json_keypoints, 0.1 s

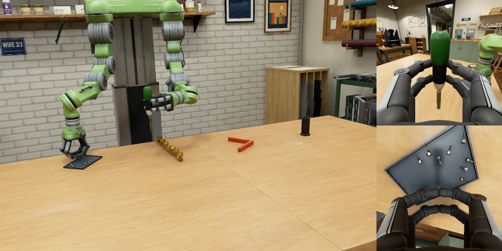R 480 -409 777, -6 -4 -100, 44 -90 1, 0, tips 18 -7 129, 18 6 130, -18 6 130, -18 -6 130. L 612 -98 996, 47 -88 -1, -88 -47 -1, 22, tips 18 19 145, 18 -19 145, -18 -18 145, -18 19 146. Base. Camera 1921 -415 1242, -91 34 -25, 36 93 -5
{"right": {"points": [487.2, -404.7, 896.3, 475.6, -400.4, 776.6, 484.4, -418.4, 776.8], "thumb": [18.3, -7.0, 129.5], "index": [18.4, 6.4, 129.7], "middle": [-18.4, 5.6, 129.8], "ring": [-18.4, -6.1, 129.6]}, "left": {"points": [555.9, 8.1, 997.1, 593.6, -107.8, 995.9, 630.6, -88.2, 996.5], "thumb": [18.4, 19.3, 145.1], "index": [18.4, -18.7, 145.2], "middle": [-18.4, -18.5, 145.3], "ring": [-18.4, 19.4, 145.7]}, "base": [0.0, 0.0, 0.000]}

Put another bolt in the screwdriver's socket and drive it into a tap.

{"right": {"points": [488.1, -403.7, 901.0, 476.2, -399.3, 781.3, 485.0, -417.2, 781.4], "thumb": [18.3, -3.9, 127.6], "index": [18.4, -0.2, 125.6], "middle": [-18.4, -2.0, 125.8], "ring": [-18.4, 1.4, 125.7]}, "left": {"points": [555.9, 8.1, 997.5, 600.2, -104.3, 996.3, 624.1, -91.6, 996.7], "thumb": [18.5, -9.8, 130.4], "index": [17.4, 26.2, 114.3], "middle": [-19.4, 25.4, 116.3], "ring": [-19.4, -24.7, 119.5]}, "base": [-0.1, 0.0, 0.000]}
